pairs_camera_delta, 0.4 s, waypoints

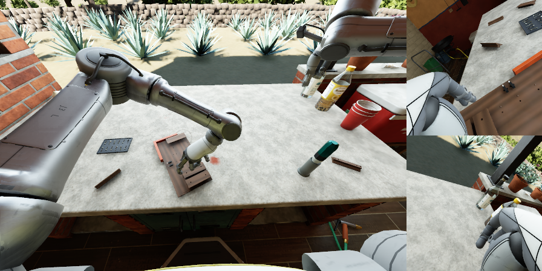R 387 -202 516, 0 69 72, 61 -57 55, 30, tips 14 19 123, 16 83 123, 7 47 80, -11 44 71. L -38 116 556, -8 68 73, 87 -31 39, 104, tips 9 10 133, 25 -108 136, 7 -113 136, -11 -43 71. Base. Camera 549, 0 -69 -72

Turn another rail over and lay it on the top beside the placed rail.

R: position x=+0 y=+0 z=+0 rotation rx=-0.5 ry=+0.0 rz=+0.4 grip=-1 thumb thumb_x=+0 thumb_y=+0 thumb_z=+0 middle middle_x=+0 middle_y=+0 middle_z=-1 ring ring_x=+0 ring_y=+0 ring_z=+0 | L: position x=-3 y=+8 z=+7 rotation rx=-1.9 ry=+3.3 rz=-1.2 grip=-1 thumb thumb_x=+0 thumb_y=-1 thumb_z=+1 index index_x=+0 index_y=-4 index_z=-2 middle middle_x=+0 middle_y=+1 middle_z=+0 ring ring_x=+0 ring_y=+0 ring_z=+0 | base forward=+0 left=+0 turn_left=+0.0
